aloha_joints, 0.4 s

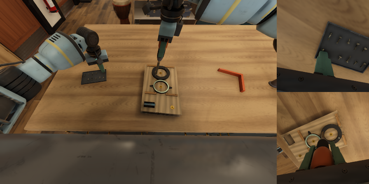R joints 131 22 -89 81 -81 95 -15, 567 -96 206, 0 2 -100, 97 -26 0, 37. L joints 102 28 -71 67 71 -92 53, 632 231 19, 0 0 -100, -32 95 0, 0. Torso joints 348. Base. Camera 201 0 473, 51 1 -86, 1 -100 0
[1.776, 0.496, -1.238, 1.169, 1.234, -1.600, 0.933, 0.00, 2.293, 0.381, -1.555, 1.419, -1.412, 1.664, -0.263, 0.33, 0.348, 0.000, 0.000, 0.000]

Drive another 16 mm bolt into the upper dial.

[1.775, 0.494, -1.237, 1.168, 1.232, -1.596, 0.933, 0.00, 2.295, 0.380, -1.554, 1.417, -1.411, 1.665, -0.264, 0.00, 0.348, 0.000, 0.000, 0.000]
